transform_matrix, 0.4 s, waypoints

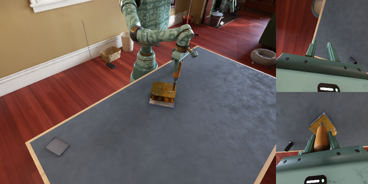R 573 -320 294, -1 0 -100, 13 -99 -1, 37. L 485 437 442, 30 14 -94, 10 -99 -12, 33. Base. Camera 1026 -1047 866, -54 50 -68, 68 74 0
right matrix: 0.991 0.134 -0.012 0.573 0.134 -0.991 0.004 -0.320 -0.011 -0.006 -1.000 0.294; gripper: 0.037
left matrix: 0.948 0.096 0.302 0.485 0.055 -0.989 0.140 0.437 0.312 -0.117 -0.943 0.442; gripper: 0.033
base: 0.000 0.000 0.000

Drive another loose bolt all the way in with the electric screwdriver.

right matrix: 0.991 0.135 -0.005 0.582 0.135 -0.991 -0.002 -0.337 -0.006 0.002 -1.000 0.285; gripper: 0.027
left matrix: 0.949 0.096 0.302 0.485 0.055 -0.989 0.140 0.438 0.312 -0.116 -0.943 0.442
